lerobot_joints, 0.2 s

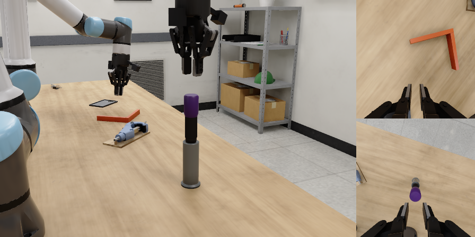R joints -10 -12 109 96 90 -27, 476 -357 1055, 0 0 -100, 30 -96 0, 28. L joints -17 3 124 117 86 -69, 477 387 853, -15 -12 -98, -77 -61 20, 16. Camera 148 -1066 1163, 37 89 -29, 92 -38 0
{"right_j1.pos": -10.0, "right_j2.pos": -12.4, "right_j3.pos": 108.6, "right_j4.pos": 96.2, "right_j5.pos": 89.9, "right_j6.pos": -27.3, "right_grip.pos": 33, "left_j1.pos": -16.6, "left_j2.pos": 3.4, "left_j3.pos": 124.4, "left_j4.pos": 117.2, "left_j5.pos": 85.8, "left_j6.pos": -68.8, "left_grip.pos": 19}

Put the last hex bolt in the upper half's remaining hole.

{"right_j1.pos": -10.0, "right_j2.pos": -12.4, "right_j3.pos": 108.6, "right_j4.pos": 96.2, "right_j5.pos": 89.9, "right_j6.pos": -27.2, "right_grip.pos": 33, "left_j1.pos": -19.6, "left_j2.pos": 2.0, "left_j3.pos": 125.9, "left_j4.pos": 119.0, "left_j5.pos": 87.0, "left_j6.pos": -62.5, "left_grip.pos": 19}
